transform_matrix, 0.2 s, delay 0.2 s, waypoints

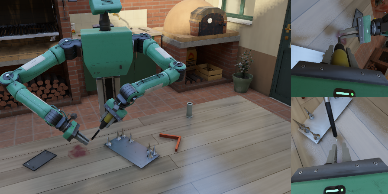R 595 -198 867, 18 69 -70, 97 -26 -1, 14. L 619 -92 978, -13 -61 -78, -57 -60 56, 34. Base. Camera 1768 -149 1637, -88 21 -42, 24 97 -2
right matrix: 0.184 0.967 0.178 0.595 0.680 -0.256 0.688 -0.198 0.710 -0.006 -0.704 0.867; gripper: 0.014
left matrix: 0.812 -0.569 -0.131 0.619 -0.518 -0.599 -0.610 -0.092 0.269 0.564 -0.781 0.978; gripper: 0.034
base: 0.000 0.000 0.000

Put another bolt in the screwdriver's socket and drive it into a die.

right matrix: 0.183 0.967 0.180 0.592 0.681 -0.257 0.686 -0.214 0.709 -0.003 -0.705 0.873
left matrix: 0.804 -0.586 -0.105 0.594 -0.550 -0.665 -0.505 -0.083 0.226 0.464 -0.857 0.988; gripper: 0.000
base: 0.000 0.001 -0.001
